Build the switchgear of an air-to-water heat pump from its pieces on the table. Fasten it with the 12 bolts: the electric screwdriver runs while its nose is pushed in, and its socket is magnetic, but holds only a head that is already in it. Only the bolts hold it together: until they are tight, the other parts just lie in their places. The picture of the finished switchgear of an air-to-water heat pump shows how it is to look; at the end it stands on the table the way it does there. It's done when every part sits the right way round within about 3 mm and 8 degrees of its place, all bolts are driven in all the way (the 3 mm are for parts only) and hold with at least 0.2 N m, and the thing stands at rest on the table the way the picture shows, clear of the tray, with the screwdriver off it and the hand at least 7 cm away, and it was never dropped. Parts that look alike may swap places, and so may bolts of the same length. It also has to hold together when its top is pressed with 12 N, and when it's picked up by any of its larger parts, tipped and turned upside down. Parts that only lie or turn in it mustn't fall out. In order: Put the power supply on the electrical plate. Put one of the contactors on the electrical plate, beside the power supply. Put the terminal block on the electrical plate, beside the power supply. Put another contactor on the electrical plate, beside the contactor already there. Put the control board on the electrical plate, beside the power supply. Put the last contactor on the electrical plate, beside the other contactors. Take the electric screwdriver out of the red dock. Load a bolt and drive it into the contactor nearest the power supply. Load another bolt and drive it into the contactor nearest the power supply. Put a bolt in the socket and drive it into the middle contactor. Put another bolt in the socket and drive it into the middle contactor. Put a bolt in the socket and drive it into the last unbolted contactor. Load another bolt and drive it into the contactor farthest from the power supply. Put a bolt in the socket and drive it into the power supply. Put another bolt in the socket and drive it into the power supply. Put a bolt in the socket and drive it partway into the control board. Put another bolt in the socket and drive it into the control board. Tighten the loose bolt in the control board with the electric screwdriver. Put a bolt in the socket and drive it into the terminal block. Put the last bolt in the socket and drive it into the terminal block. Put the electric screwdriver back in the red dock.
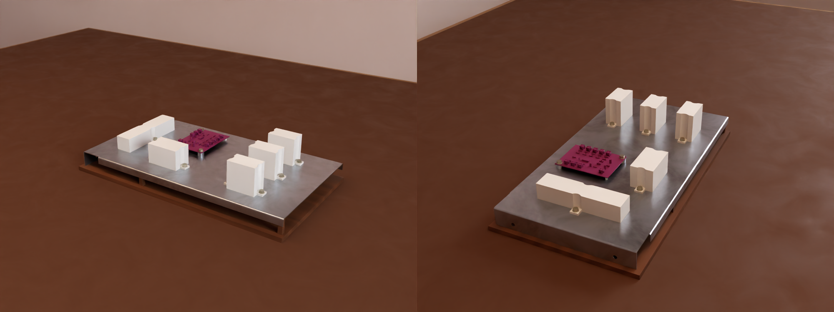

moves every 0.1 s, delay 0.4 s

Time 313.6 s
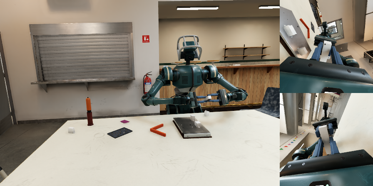C511 R622572542600502508502587451022e513580590 L623569535400500497499413549035e721579598

R490501499 L511501501
R483503495497500504500 L522502503499500499500
R481507487492499511500 L534503504499500496500
R483510479487498519500 L540504504497500490500
R483515472482497526500 L541507507494501479500
R481517468480495530500 L539508510492502471500
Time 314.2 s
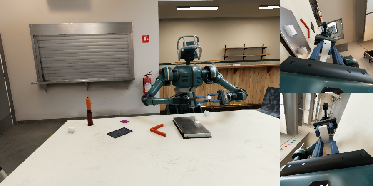C511 R620572542600502508502587451022e512579591 L625569535400500497499413549036e722578599

R479518466479492532500 L538510512491504467500
R477518465480489533500 L539511512491505465500
R476518466482488532500 L538510512492506465500
R475517466483486532500 L538509512493507466500
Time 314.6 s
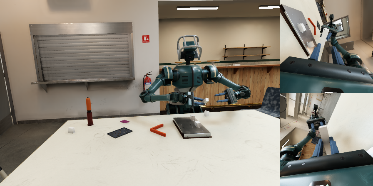C511 R613576533596528508483575435022e510570585 L641571538401516497485417554036e733570605

R474516466485484533500 L538508512494508466500
R473515466487482533500 L539508512495509465500
R473515467489481533500 L540507513496510465500
R475516468491481531500 L539506512497511467500
